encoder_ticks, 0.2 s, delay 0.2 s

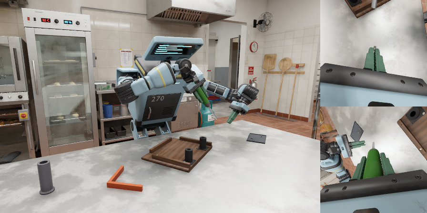R joints 113 24 -64 104 89 -78 85, 491 28 262, 11 57 -82, -6 -82 -57, 34. L joints 85 47 -48 95 101 -90 116, 510 208 115, -14 -58 -80, -97 26 -1, 2. Torso joints 363. Base. Camera 1323 -665 421, -87 45 -19, 46 89 -1
3338,2317,1316,3237,3065,1155,3014,34,3014,2587,1506,3129,3199,1025,3362,2,363,0,0,2048

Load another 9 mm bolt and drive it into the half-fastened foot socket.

3304,2310,1320,3259,3033,1208,3027,24,2993,2567,1517,3166,3206,1078,3450,3,363,0,0,2048
